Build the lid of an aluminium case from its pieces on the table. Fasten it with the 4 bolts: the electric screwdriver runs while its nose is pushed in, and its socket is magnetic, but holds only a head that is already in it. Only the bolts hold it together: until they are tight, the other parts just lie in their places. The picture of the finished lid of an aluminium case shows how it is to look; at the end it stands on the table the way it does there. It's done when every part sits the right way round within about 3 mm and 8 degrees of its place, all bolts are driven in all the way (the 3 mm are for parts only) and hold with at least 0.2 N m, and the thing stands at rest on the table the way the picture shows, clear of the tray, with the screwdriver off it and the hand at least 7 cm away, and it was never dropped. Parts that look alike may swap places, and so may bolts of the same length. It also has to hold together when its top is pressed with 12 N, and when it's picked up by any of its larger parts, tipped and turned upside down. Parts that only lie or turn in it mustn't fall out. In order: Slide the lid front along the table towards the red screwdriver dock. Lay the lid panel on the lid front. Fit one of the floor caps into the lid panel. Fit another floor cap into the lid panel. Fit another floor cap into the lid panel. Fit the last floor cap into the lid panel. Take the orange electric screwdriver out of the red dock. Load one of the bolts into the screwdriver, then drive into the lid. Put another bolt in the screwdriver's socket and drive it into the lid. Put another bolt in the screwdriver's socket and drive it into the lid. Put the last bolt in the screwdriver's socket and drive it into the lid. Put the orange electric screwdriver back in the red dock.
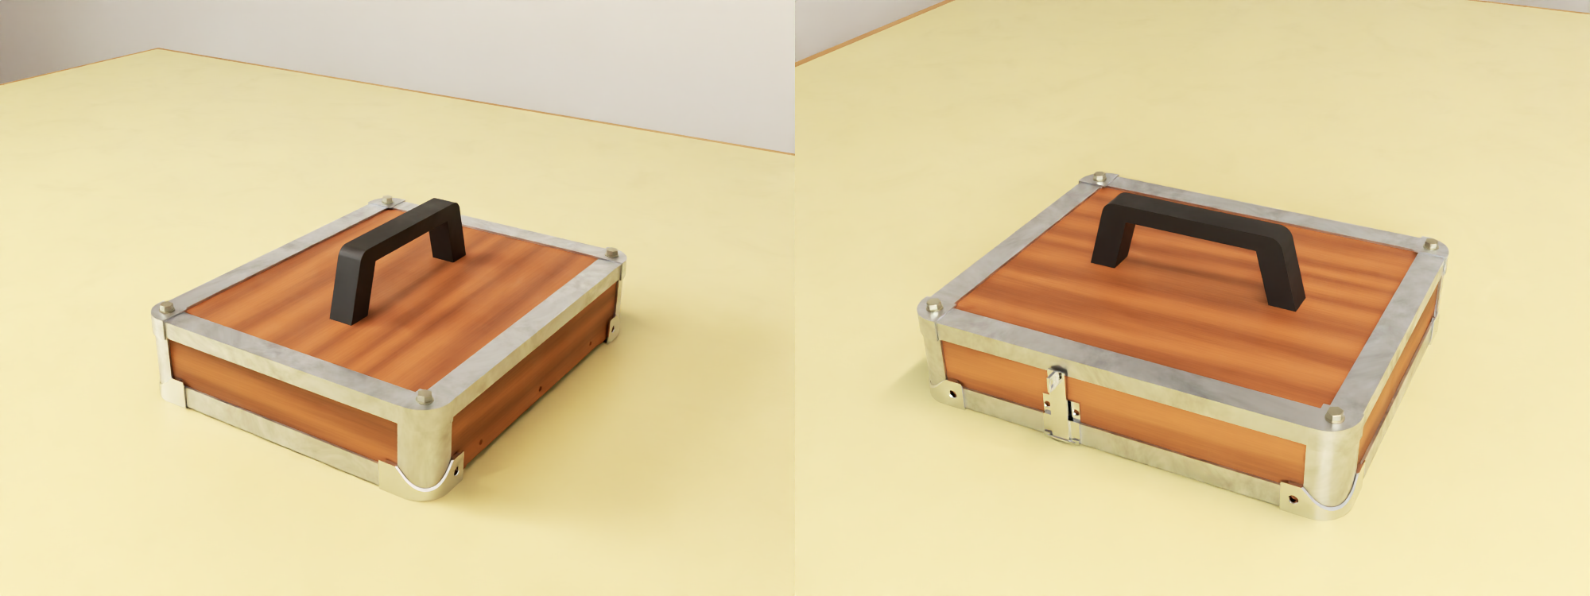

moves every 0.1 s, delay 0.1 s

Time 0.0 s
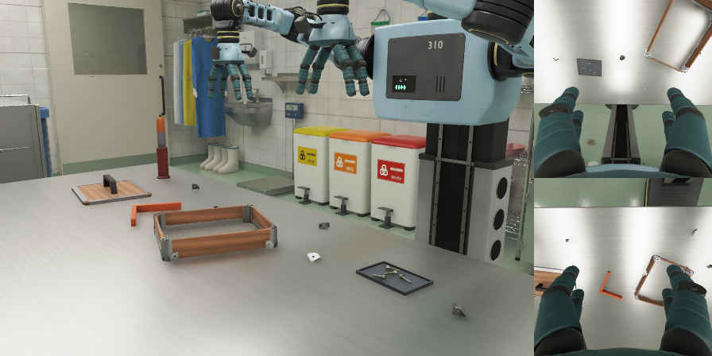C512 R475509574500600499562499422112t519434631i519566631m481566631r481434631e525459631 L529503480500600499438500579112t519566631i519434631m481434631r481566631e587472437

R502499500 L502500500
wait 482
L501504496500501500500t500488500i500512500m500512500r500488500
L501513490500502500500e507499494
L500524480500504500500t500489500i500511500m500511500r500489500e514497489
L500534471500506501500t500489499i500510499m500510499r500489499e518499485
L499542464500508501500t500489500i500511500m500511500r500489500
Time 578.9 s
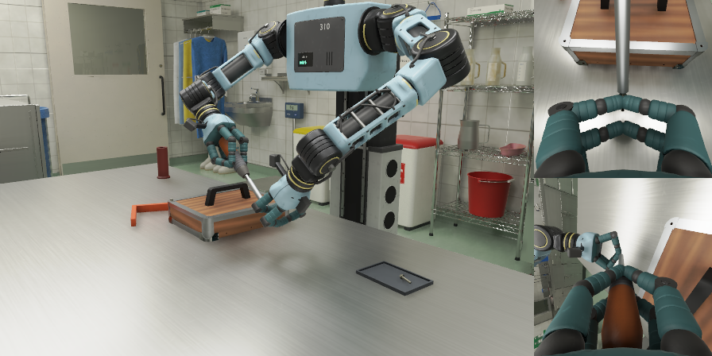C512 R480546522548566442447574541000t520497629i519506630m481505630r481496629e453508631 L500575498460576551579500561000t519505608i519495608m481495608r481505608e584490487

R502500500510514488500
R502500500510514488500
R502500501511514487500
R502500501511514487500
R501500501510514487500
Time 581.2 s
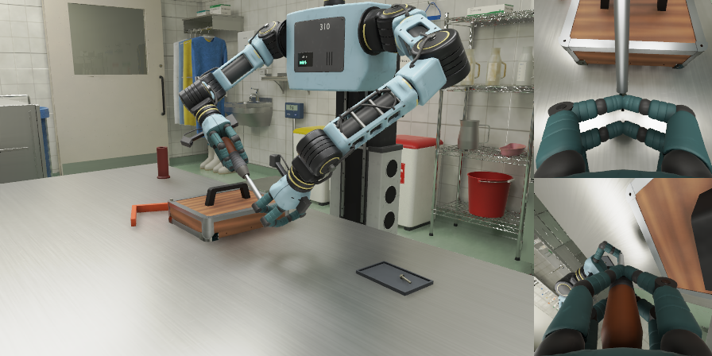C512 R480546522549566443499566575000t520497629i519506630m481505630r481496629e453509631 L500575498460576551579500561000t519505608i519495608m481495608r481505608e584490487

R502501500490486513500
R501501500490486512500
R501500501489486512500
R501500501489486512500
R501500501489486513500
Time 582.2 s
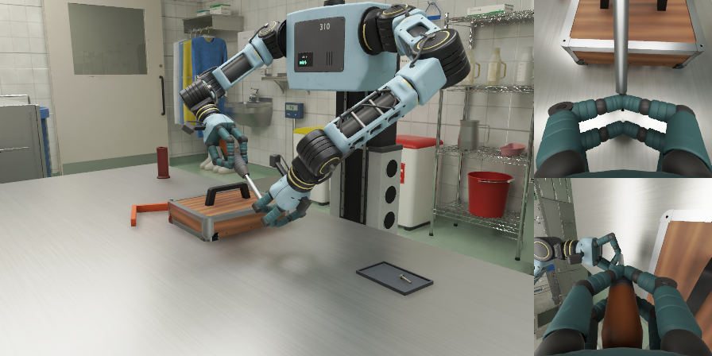C512 R480546522547567442447574542000t520497629i519506630m481505630r481496629e453508631 L500575498460576551579500561000t519505608i519495608m481495608r481505608e584490487

R502500501490486512500
R502500501490486513500
R501500501490486513500
R501500501489486513500
R501500501490487512500
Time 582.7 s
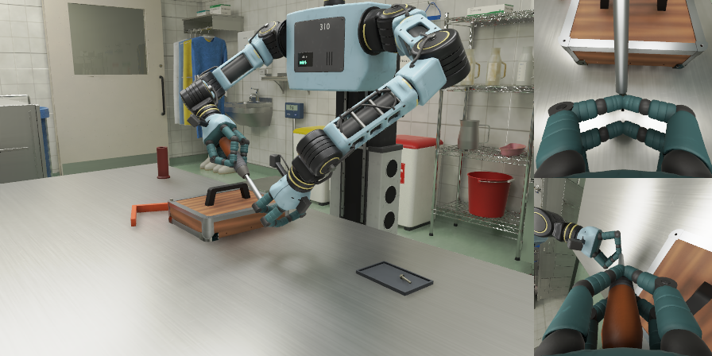C512 R480546522547566442429568521000t520497629i519506630m481505630r481496629e453508631 L500575498460576551579500561000t519505608i519495608m481495608r481505608e584490487

R502500501493490508500
hold
R502500501499498502500
hold
hold
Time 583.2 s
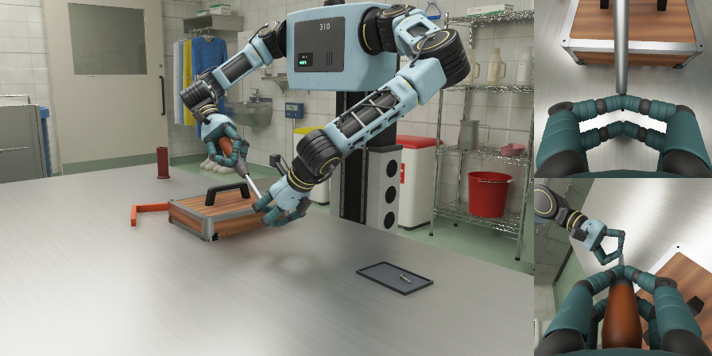C512 R480546522546566441421561506000t520497629i519506630m481505630r481496629e453508631 L500575498460576551579500561000t519505608i519495608m481495608r481505608e584490487

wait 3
R501500502
R500499503
R500498503
R499497503
R499497503
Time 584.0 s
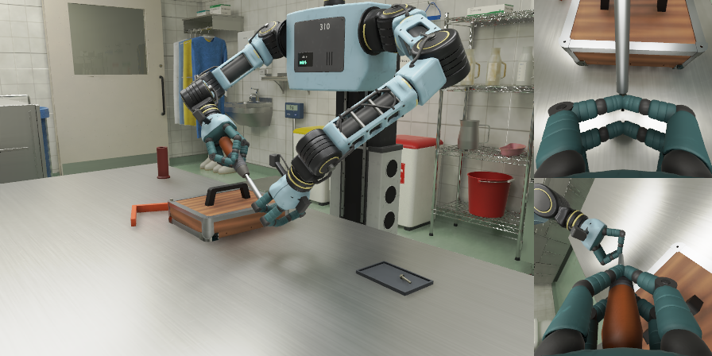C512 R480546522546566441420560505000t520497629i519506630m481505630r481496629e453508632 L499574498460576551579500561000t519505608i519495608m481495608r481505608e583490487

R498496504
hold
hold
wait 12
R500498505
R499498508
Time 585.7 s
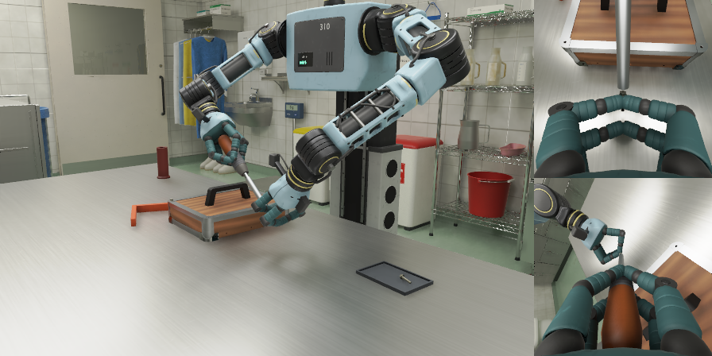C512 R479545523546567442420560506000t520497629i519506630m481505630r481496629e452507632 L499574498460576551579500561000t519505608i519495608m481495608r481505608e583489487

R499498509
R500498506
hold
hold
hold
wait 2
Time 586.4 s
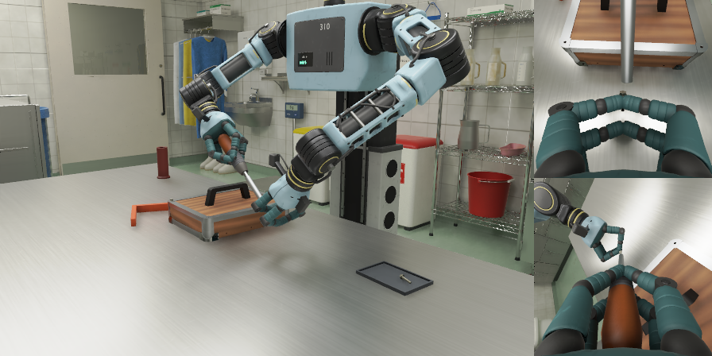C512 R479545525546567442420560506000t520497629i519506630m481505630r481496629e452507634 L499574498460576551579500561000t519505608i519495608m481495608r481505608e583489487

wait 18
Lt500496497
hold
hold
hold
hold
hold
R501499499
R502499495
R503500493
R503500494
R503501496
R502501498
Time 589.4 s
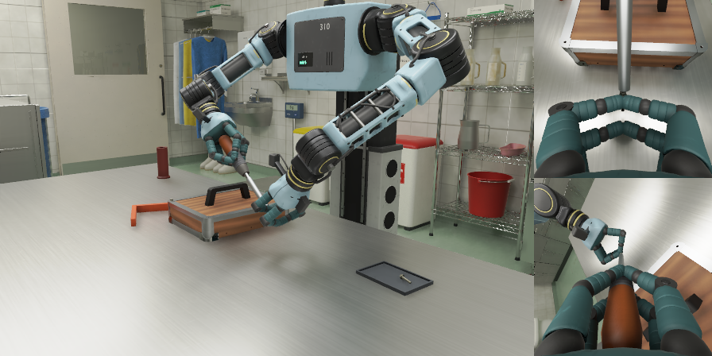C512 R480545522546567442420560506000t520497629i519506630m481505630r481496629e452507631 L499574498460576551579500561000t519505608i519495608m481495608r481505608e583489487

R501500499502504497500
R501500500506508493500
R501499501509512489500
R501499502510513488500
R501499502510514488500
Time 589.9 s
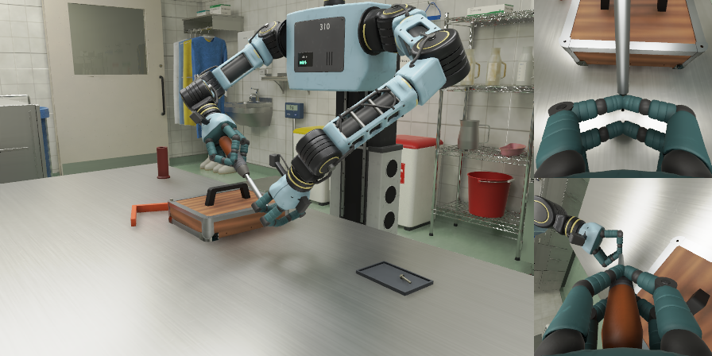C512 R480546522547567442429567520000t520497629i519506630m481505630r481496629e453508631 L500575498460576551579500561000t519505608i519495608m481495608r481505608e583490487

R501499502510514488500
R501499502510514488500
R501499502510513487500
R502499502510513487500
R501499502510513488500
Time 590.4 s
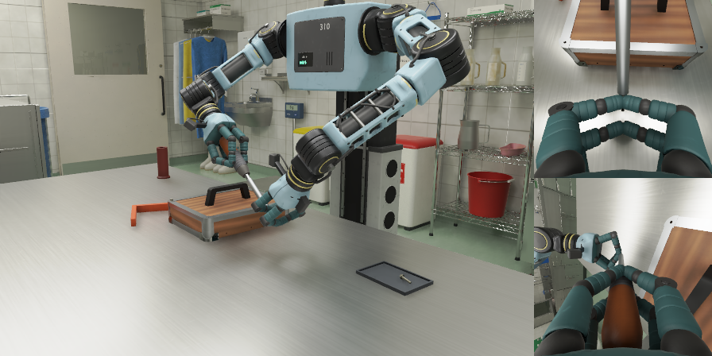C512 R480546522548566443448574543000t520497629i519506630m481505630r481496629e453508631 L499574498460576551579500561000t519505608i519495608m481495608r481505608e583489487

R501499502510514488500
R501499502510514488500
R501498502510514488500
R501498501510513488500
R500498501510513487500
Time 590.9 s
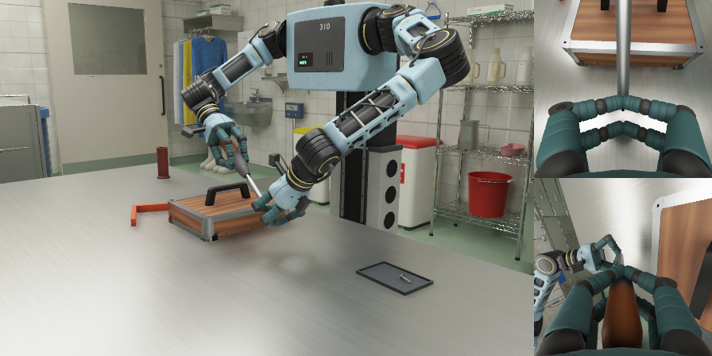C512 R481546522548566442470574560000t520497629i519506630m481505630r481496629e453508631 L499574498460576551579500561000t519505608i519495608m481495608r481505608e583489487

R500498502510513487500
R500498502510514487500
R500498502510514488500
R500498502510513488500
R500499502510513488500
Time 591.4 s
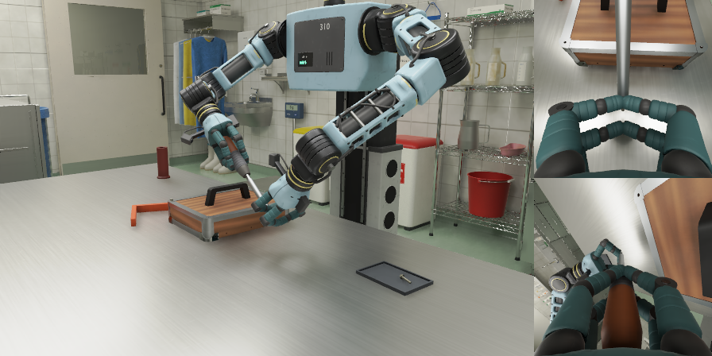C512 R481546522549566443500566575000t520497629i519506630m481505630r481496629e453509631 L499574498460576551579500561000t519505608i519495608m481495608r481505608e583489487

R500499502508510491500
hold
hold
hold
hold
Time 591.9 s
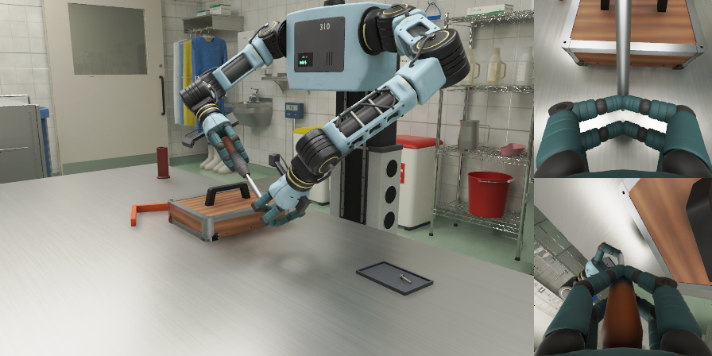C512 R481546522549566443512560579000t520497629i519506630m481505630r481496629e453509631 L499574498460576551579500561000t519505608i519495608m481495608r481505608e583489487

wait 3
Lt500498499i500505496m500505497r500495497
Lt500500499i500500499m500499500r500499500
Lt500502500i500498500m500498500r500502500
Lt500504500i500495500m500496499r500504499
Lt500508500i500492500m500494499r500507499
Lt500507501m500494500r500506500
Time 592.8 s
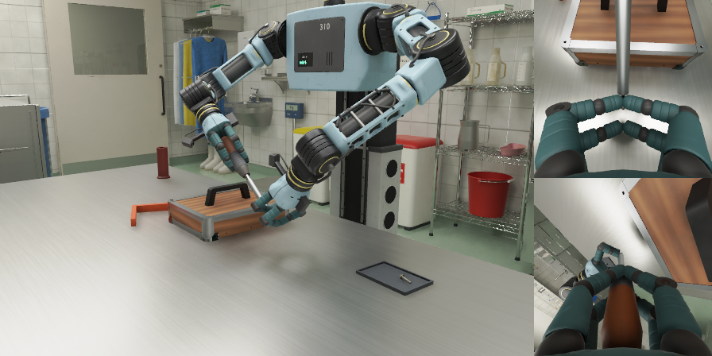C512 R481546522549566443512560579000t520497629i519506630m481505630r481496629e453509631 L499574498460576551579500561002t519509608i519491608m481490608r481509608e583489487

hold
Li500498501
L501498501
L503495499r500501500
L504492497
L505491495
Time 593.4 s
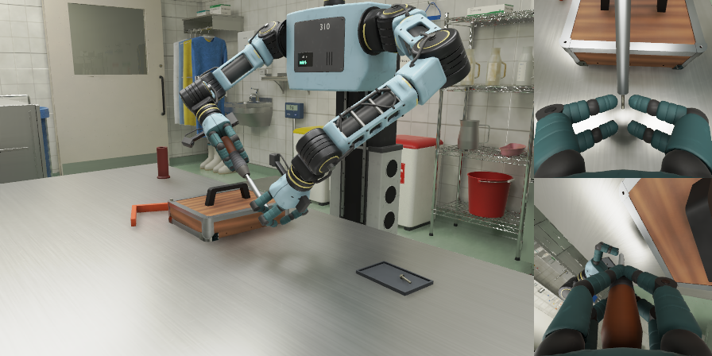C512 R481546522549566443512560579000t520497629i519506630m481505630r481496629e453509631 L500574497460576551579501561011t519514609i519486609m481486609r481514609e584489487

L505490495
L506489495
L505491496
L503494498
hold
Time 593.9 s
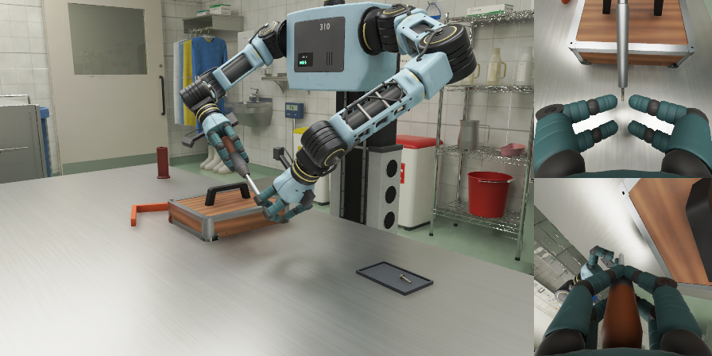C512 R481546522549566443512560579000t520497629i519506630m481505630r481496629e453509631 L502570495460576551579501561011t519514609i519486609m481486609r481514609e587487487

hold
hold
hold
hold
hold
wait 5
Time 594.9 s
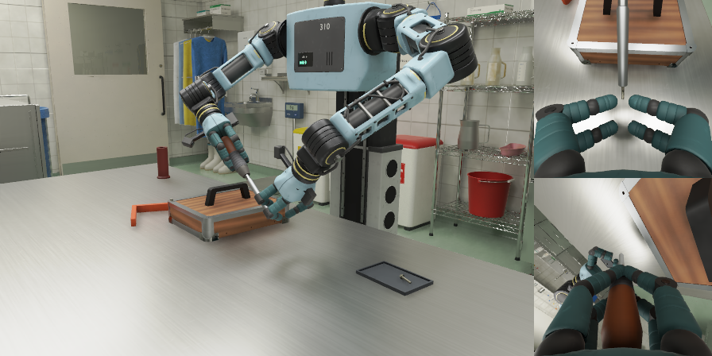C512 R481546522549566443512560579000t520497629i519506630m481505630r481496629e453509631 L502570495460576551579500561011t519514609i519486609m481486609r481514609e587487487

hold
hold
hold
hold
hold
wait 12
